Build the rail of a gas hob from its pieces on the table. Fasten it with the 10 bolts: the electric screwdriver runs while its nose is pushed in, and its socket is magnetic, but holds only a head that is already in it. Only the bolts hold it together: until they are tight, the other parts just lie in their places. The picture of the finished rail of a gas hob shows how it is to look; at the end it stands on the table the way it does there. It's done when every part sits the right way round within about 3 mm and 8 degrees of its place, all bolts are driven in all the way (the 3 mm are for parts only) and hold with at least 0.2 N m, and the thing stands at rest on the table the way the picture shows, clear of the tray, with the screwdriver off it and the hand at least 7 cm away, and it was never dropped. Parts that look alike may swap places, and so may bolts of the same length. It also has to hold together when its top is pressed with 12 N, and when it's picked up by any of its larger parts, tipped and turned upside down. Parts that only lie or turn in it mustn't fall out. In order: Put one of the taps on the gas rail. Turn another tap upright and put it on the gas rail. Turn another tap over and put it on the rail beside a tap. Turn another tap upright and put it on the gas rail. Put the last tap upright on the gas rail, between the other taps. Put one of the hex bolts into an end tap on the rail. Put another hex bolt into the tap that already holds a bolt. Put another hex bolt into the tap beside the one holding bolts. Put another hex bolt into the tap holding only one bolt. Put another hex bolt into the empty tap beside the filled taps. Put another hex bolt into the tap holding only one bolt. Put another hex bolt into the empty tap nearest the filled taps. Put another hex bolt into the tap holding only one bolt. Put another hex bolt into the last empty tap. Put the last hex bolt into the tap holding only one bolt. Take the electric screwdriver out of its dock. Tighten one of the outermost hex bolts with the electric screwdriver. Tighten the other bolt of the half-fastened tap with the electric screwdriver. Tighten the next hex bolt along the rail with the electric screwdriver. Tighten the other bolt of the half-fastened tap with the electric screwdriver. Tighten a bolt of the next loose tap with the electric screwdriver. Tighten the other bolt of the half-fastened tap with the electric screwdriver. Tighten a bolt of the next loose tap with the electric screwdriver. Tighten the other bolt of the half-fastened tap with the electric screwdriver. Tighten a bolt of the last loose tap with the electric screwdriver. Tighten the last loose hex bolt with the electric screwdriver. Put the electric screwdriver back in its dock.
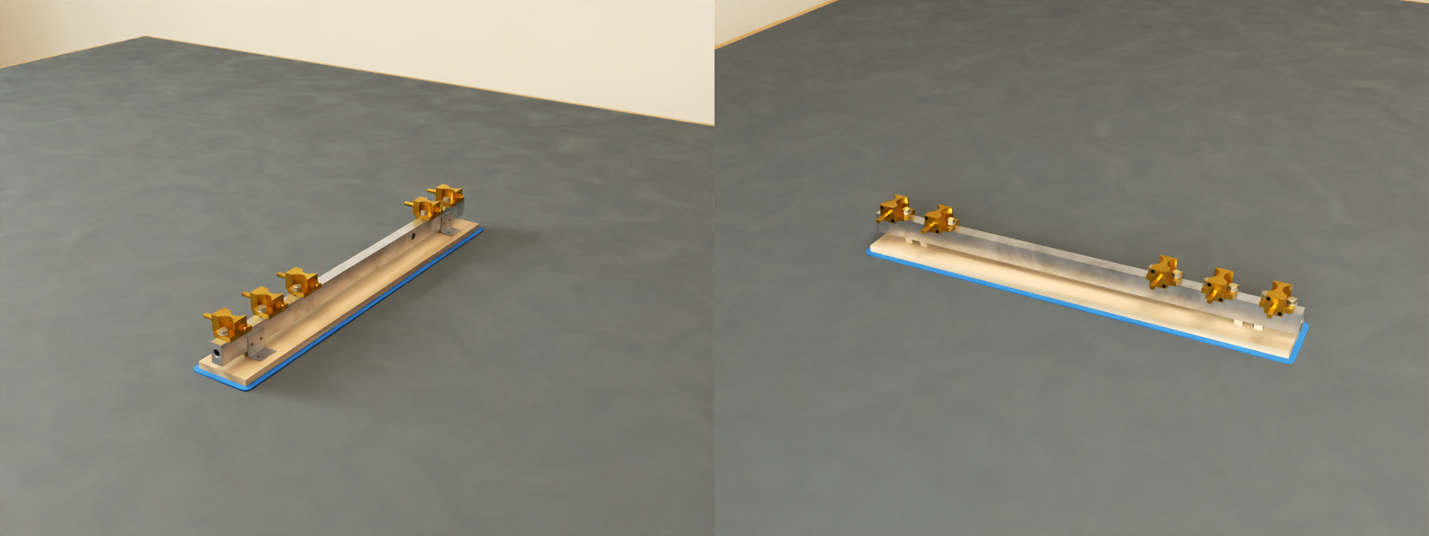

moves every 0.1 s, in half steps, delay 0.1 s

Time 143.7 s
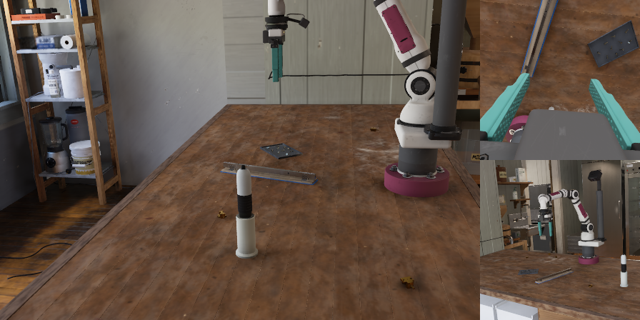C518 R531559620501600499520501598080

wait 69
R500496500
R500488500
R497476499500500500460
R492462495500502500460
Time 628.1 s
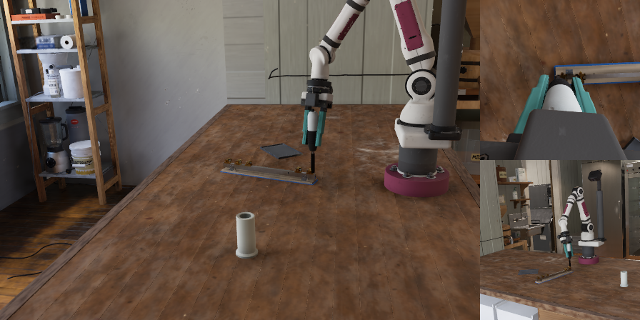C518 R553602585486597479419501558030

hold
hold
R500504500
R500500500
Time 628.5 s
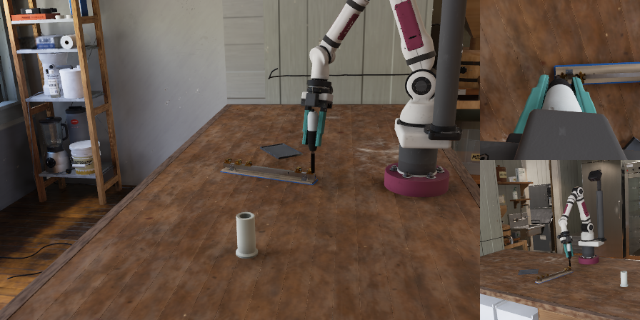C518 R553602585486597479419501559030

R500500500500498500500
R500500500500494500500
R500500500500492500500
R500500500500492500500
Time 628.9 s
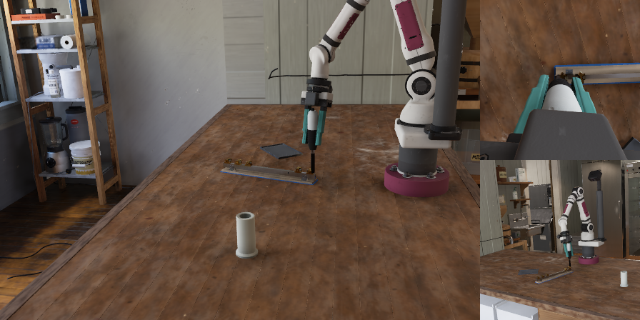C518 R553601585487597478418501557030

R500500500
R500498500
R500496500
R500494500
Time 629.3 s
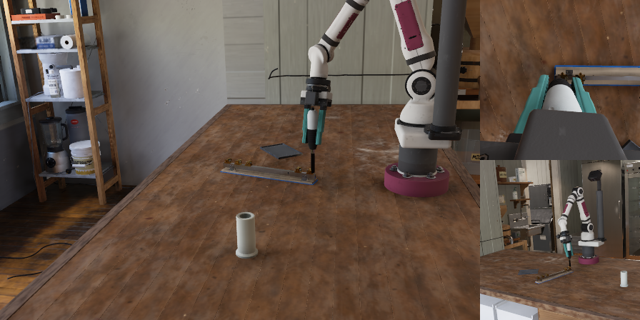C518 R553601585487597478416501554030

R498490501
R498488501
R500492500501506502500
R500496500501512502500
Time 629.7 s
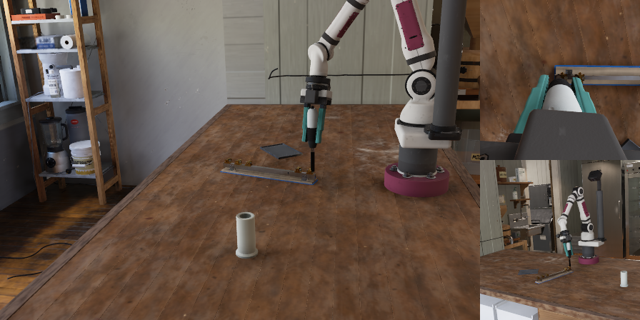C518 R552599585488597478416502554030

hold
hold
hold
hold
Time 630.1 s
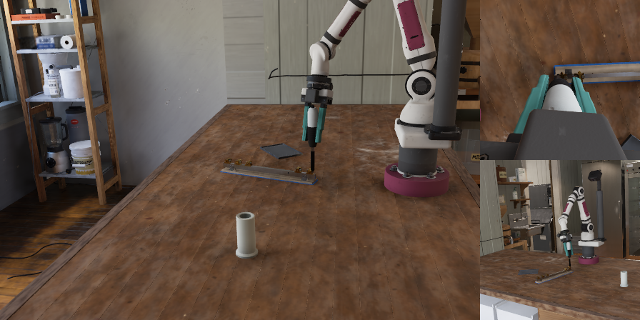C518 R552599585486597479419501558030

hold
hold
hold
hold
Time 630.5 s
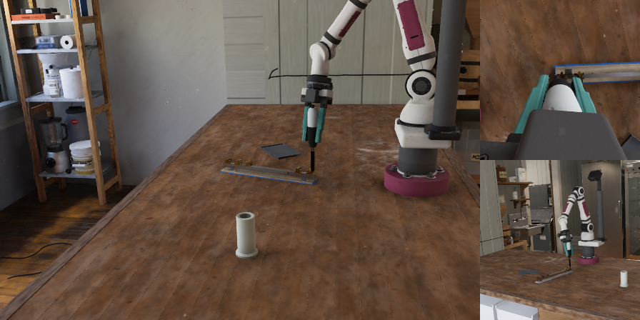C518 R552599585486597479419501558030

hold
hold
hold
hold
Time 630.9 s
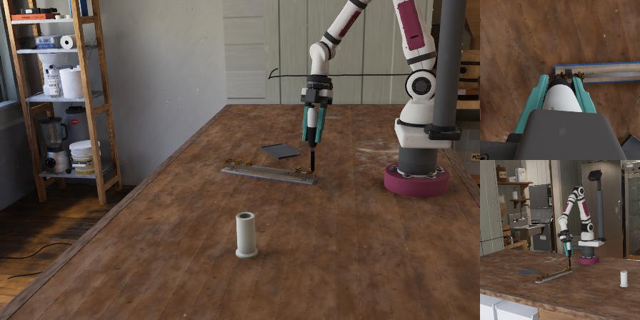C518 R552599585486597479419501558030

hold
hold
hold
hold
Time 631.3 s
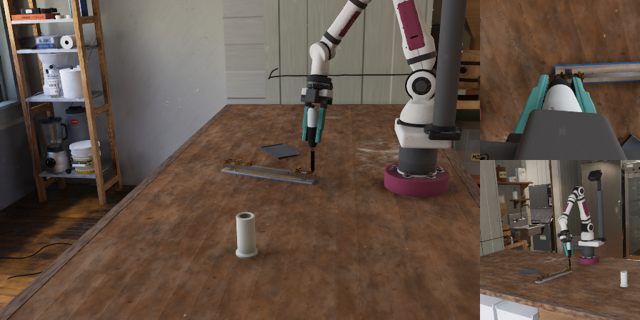C518 R552599585486597479419501558030

hold
hold
hold
hold
R500498500
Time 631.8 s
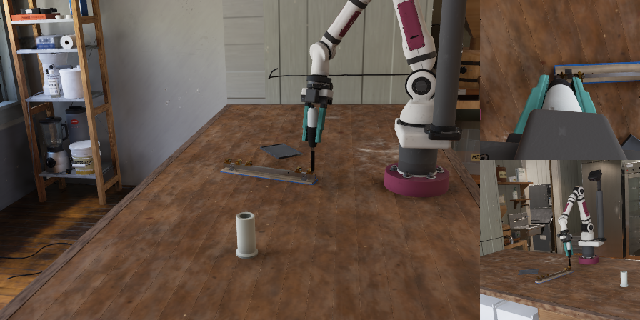C518 R552599585486597479419501558030

R500494500
R500492500
R502492499
R500494500
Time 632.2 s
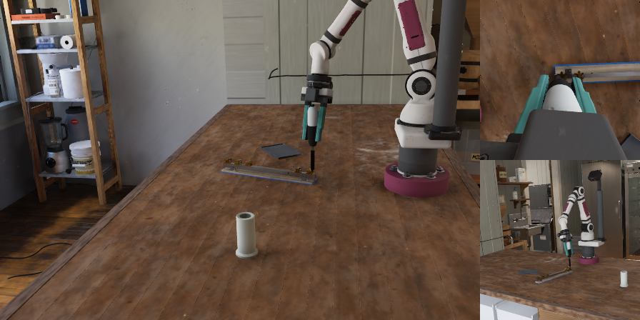C518 R552598585486597479419501558030

R495496503
R488498508
R483500511
R483502511
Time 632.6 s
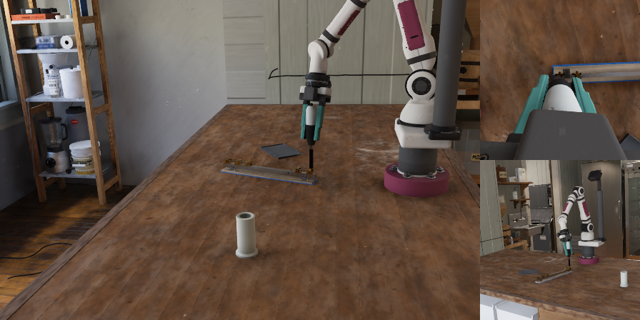C518 R551598586486597479419501558030

R490504506
hold
R500502500
R500500500
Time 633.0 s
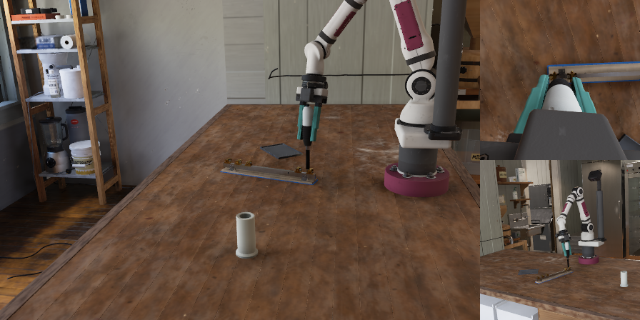C518 R549598587486597479419501558030

hold
hold
hold
hold
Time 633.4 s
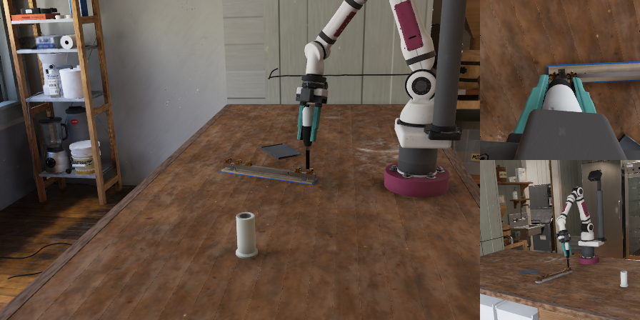C518 R549599587486597479419501558030

R499498498
hold
hold
hold
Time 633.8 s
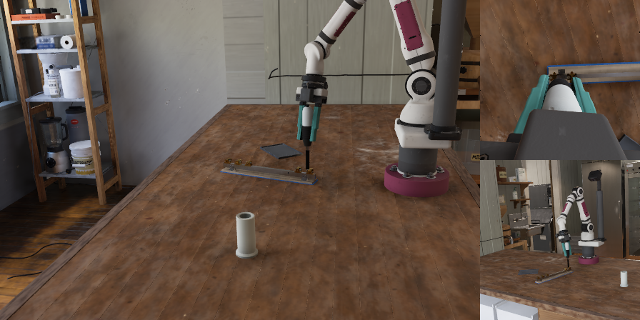C518 R549598586486597479419501558030

hold
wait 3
R500500500
hold
hold
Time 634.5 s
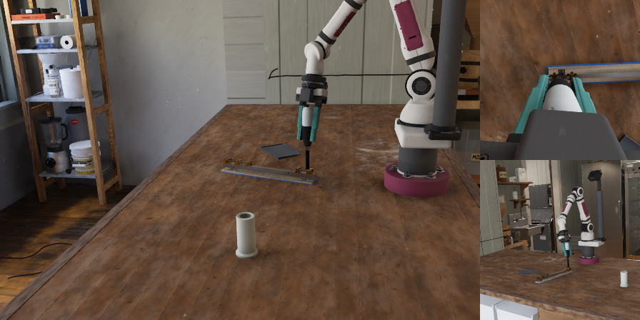C518 R549599586486597479419501558030

R500500500
hold
R500500500
R500500500
hold
R500500500
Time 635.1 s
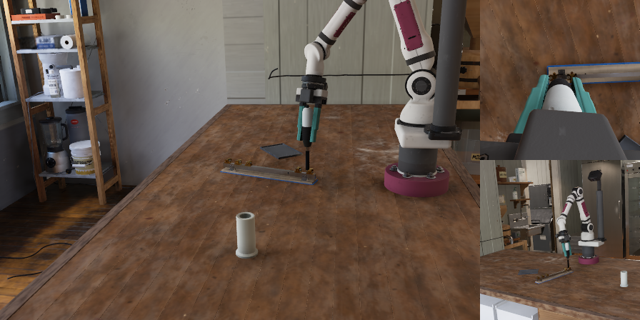C518 R549599586486597479419501558030

hold
hold
hold
hold
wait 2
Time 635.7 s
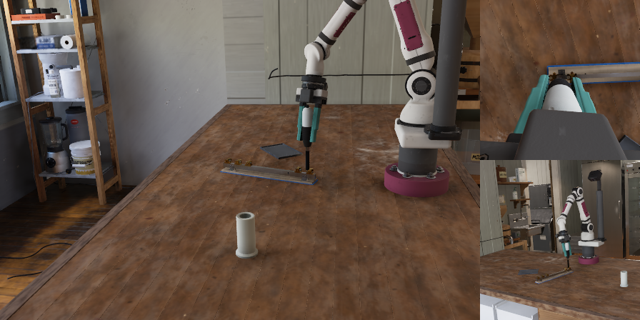C518 R549599586486597479419501558030

hold
R500504500
R500506500
hold
R500506500
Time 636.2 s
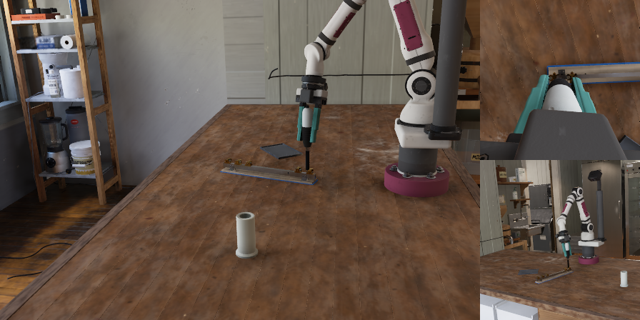C518 R549599586486597479419501558030

hold
R500506500
R502506499
R502508499
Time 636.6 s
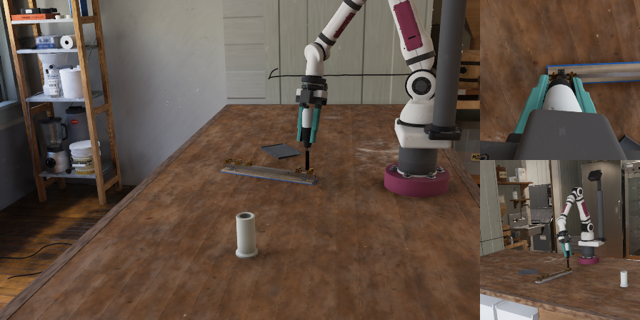C518 R549600587486597479419500558030

hold
hold
R500506500
hold
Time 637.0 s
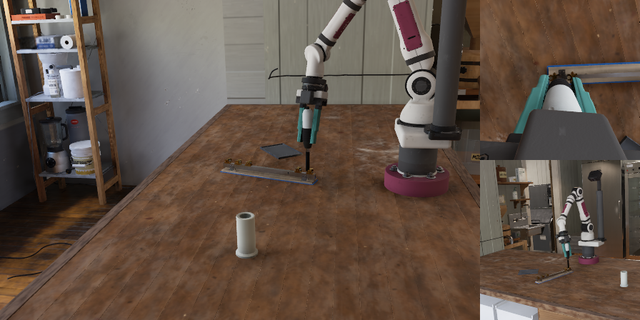C518 R549600586486597479419501559030

R500506500
R500508500
hold
hold
